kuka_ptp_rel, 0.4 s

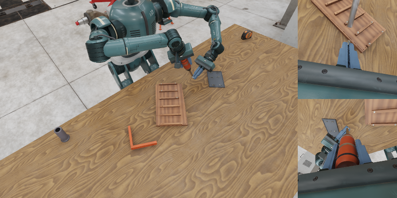R joints 113 27 -102 99 -59 59 -79, 440 21 253, 0 47 -88, -58 -72 -39, 36. L joints 66 59 -83 103 -55 48 -70, 433 120 94, 0 -81 -58, -100 0 0, 2. Torso joints 332. Base. Camera 920 -545 851, -54 36 -76, 62 78 -7

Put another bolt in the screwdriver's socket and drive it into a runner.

R: GRIP(0.0)
L: PTP_REL {A1 0.99, A2 -0.51, A3 0.15, A4 0.10, A5 -0.29, A6 0.32, A7 1.42}
L: GRIP(0.3)
